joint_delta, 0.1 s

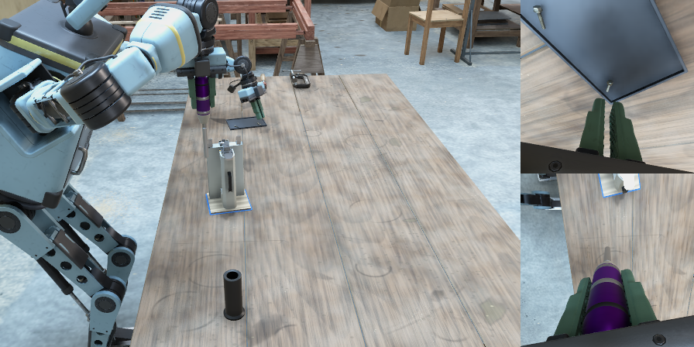R joints 144 50 -89 106 -65 106 -41, 440 -250 392, -1 2 -100, 98 18 0, 31. L joints 75 56 -49 63 -97 68 139, 600 490 42, 30 -23 -92, 62 79 0, 8. Torso joints 417. Base. Camera 533 -1383 831, 3 87 -49, 100 -4 -1

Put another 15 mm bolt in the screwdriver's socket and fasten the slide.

R500493501498501500506469 L500500500499500500499501 B500500500
